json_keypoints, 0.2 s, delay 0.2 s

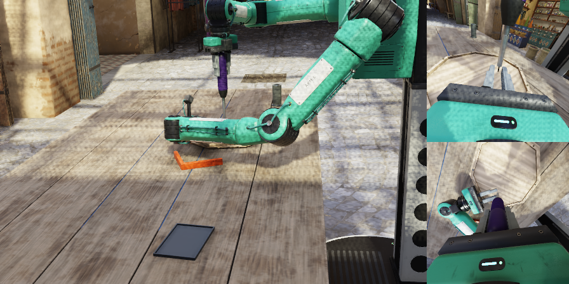R 542 -24 250, -1 0 -100, -71 -70 0, 33. L 549 -15 74, -63 -77 -12, -77 63 0, 16. Base. Camera 268 1773 589, 17 -94 -31, -99 -16 -5
{"right": {"points": [543.1, -23.9, 369.6, 561.5, -5.1, 249.5, 523.5, -42.7, 249.7]}, "left": {"points": [624.2, 77.0, 88.2, 534.8, -3.9, 73.9, 562.6, -26.6, 74.0]}, "base": [0.0, 0.0, 0.000]}

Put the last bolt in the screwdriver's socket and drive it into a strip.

{"right": {"points": [542.8, -23.8, 371.0, 557.8, -8.5, 250.9, 526.9, -39.1, 251.1]}, "left": {"points": [634.9, 95.4, 95.3, 546.7, 13.9, 77.8, 574.8, -8.5, 77.5]}}
